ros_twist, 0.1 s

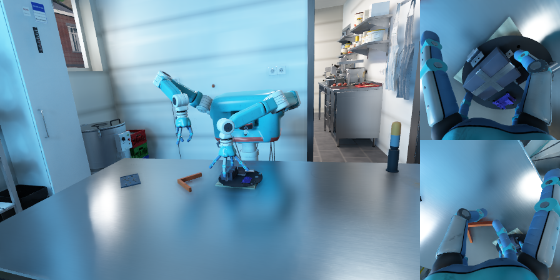R 419 -271 170, 0 0 -100, 0 100 0, 18, tips 0 -16 123, 96 0 109, 0 16 124, -92 0 112. L 539 -5 51, -1 -1 -100, -100 5 1, 105, tips 0 59 123, 93 0 111, 0 -59 123, -91 0 113. Base. Camera 1599 291 483, -91 -32 -24, -31 95 -9

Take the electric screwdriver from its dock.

right_twist: {linear: {x: 0.000, y: 0.000, z: 0.000}, angular: {x: 0.00, y: 0.00, z: 0.00}}
right_gripper: {position: 0.018}
right_thumb: {thumb_x: 0.000, thumb_y: 0.000, thumb_z: 0.000}
right_index: {index_x: 0.000, index_y: 0.000, index_z: 0.000}
right_middle: {middle_x: 0.000, middle_y: 0.000, middle_z: 0.000}
right_ring: {ring_x: 0.000, ring_y: 0.000, ring_z: 0.000}
left_twist: {linear: {x: -0.001, y: 0.004, z: 0.025}, angular: {x: 0.00, y: 0.00, z: 0.00}}
left_gripper: {position: 0.106}
left_thumb: {thumb_x: 0.000, thumb_y: 0.000, thumb_z: 0.000}
left_index: {index_x: 0.006, index_y: 0.000, index_z: -0.013}
left_middle: {middle_x: 0.000, middle_y: 0.000, middle_z: 0.000}
left_ring: {ring_x: 0.000, ring_y: 0.000, ring_z: 0.000}
cmd_vel: {linear: {x: 0.000, y: 0.000}, angular: {z: 0.00}}
